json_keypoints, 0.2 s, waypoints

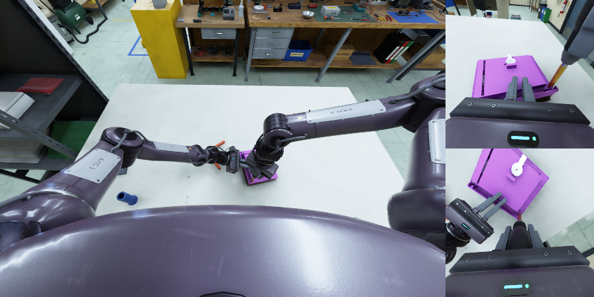R 341 -141 158, -1 0 -100, -60 -80 0, 34. L 418 -136 69, -8 -91 -41, -100 9 -1, 10. Base. Head 0 60. Camera 119 0 760, 50 0 -87, 0 -100 0
{"right": {"points": [342.2, -141.6, 277.9, 357.6, -119.8, 157.8, 325.1, -162.9, 157.9]}, "left": {"points": [427.1, -27.0, 118.2, 403.3, -134.5, 68.4, 432.7, -137.1, 68.8]}, "base": [0.0, 0.0, 0.000], "head": [0.000, 1.048]}

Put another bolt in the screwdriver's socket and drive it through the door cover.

{"right": {"points": [342.4, -141.9, 272.3, 347.3, -133.5, 152.3, 335.3, -149.4, 152.4]}, "left": {"points": [426.3, -25.9, 112.6, 402.4, -132.2, 60.1, 432.1, -134.9, 60.3]}, "head": [0.000, 1.049]}
